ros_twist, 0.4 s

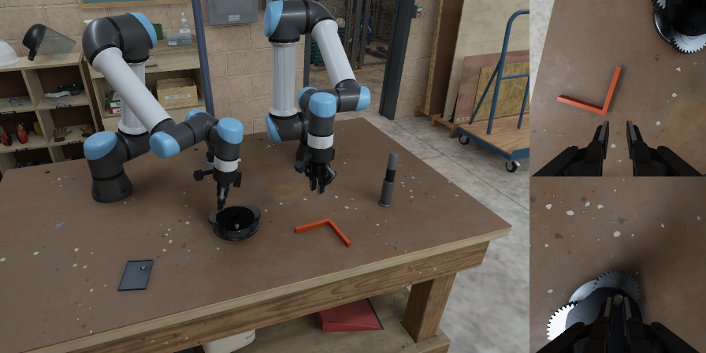R 384 -57 87, -12 -15 -98, -95 29 7, 13. L 483 240 152, 0 0 -100, -93 -37 0, 24. Camera 1419 -227 825, -81 25 -52, 30 95 -1

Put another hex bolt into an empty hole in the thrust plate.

right_twist: {linear: {x: 0.001, y: 0.004, z: -0.019}, angular: {x: -0.02, y: -0.02, z: 0.00}}
right_gripper: {position: 0.000}
left_twist: {linear: {x: 0.000, y: 0.001, z: 0.000}, angular: {x: 0.00, y: 0.00, z: 0.00}}
left_gripper: {position: 0.024}
